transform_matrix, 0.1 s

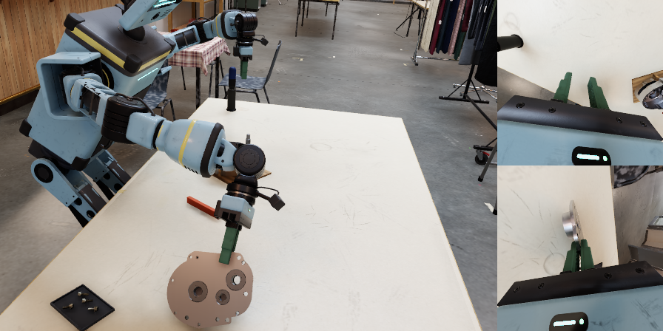R 606 -653 879, -8 -64 -76, -10 -76 65, 5. L 428 379 997, 0 0 -100, 34 -94 -1, 32. Base. Camera 761 -1359 1446, -15 89 -44, 98 19 5
right matrix: 0.992 -0.097 -0.079 0.606 -0.125 -0.756 -0.642 -0.653 0.003 0.647 -0.763 0.879; gripper: 0.005
left matrix: 0.941 0.337 -0.003 0.428 0.337 -0.941 0.004 0.379 -0.002 -0.005 -1.000 0.997; gripper: 0.032
base: 0.000 0.000 0.000

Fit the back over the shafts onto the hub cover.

right matrix: 0.992 -0.092 -0.085 0.606 -0.125 -0.757 -0.642 -0.653 -0.006 0.647 -0.762 0.899; gripper: 0.000
left matrix: 0.942 0.336 -0.003 0.427 0.336 -0.942 0.004 0.380 -0.001 -0.005 -1.000 0.997
